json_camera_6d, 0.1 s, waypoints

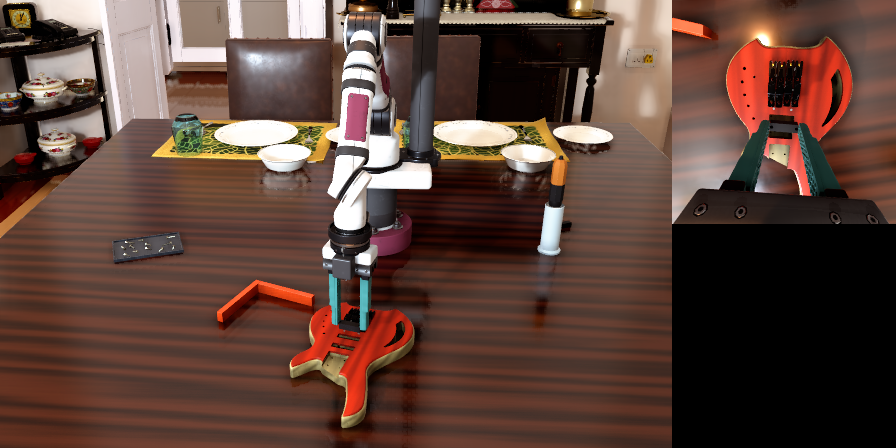R 24 160 1180, 1 91 42, 94 14 -32, 38. Camera 1467, -1 -91 -42
{"arm": {"position": [0.024, 0.160, 1.180], "rotation": [0.352, -0.400, 0.846, 0.936, 0.140, -0.323], "gripper": 0.038}}

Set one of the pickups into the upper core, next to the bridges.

{"arm": {"position": [0.022, 0.160, 1.184], "rotation": [0.347, -0.399, 0.849, 0.938, 0.136, -0.319], "gripper": 0.029}}
